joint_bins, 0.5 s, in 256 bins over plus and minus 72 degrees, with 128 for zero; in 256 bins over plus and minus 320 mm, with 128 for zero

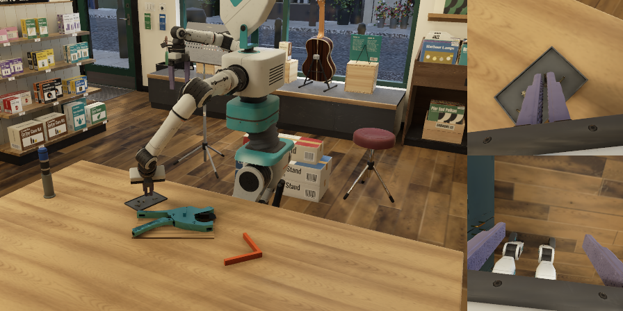R joints 104 18 -85 81 -78 101 -115, 485 -64 336, 0 0 -100, -1 -100 0, 128. L joints 49 102 -105 82 -13 48 -125, 251 551 41, 36 -46 -81, -78 -63 1, 8. Torso joints 393. Base. Camera -783 1871 868, 41 -83 -37, -89 -45 1

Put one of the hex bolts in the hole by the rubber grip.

128 128 128 128 128 128 128 255 100 138 167 149 60 116 189 0 128 128 128 128
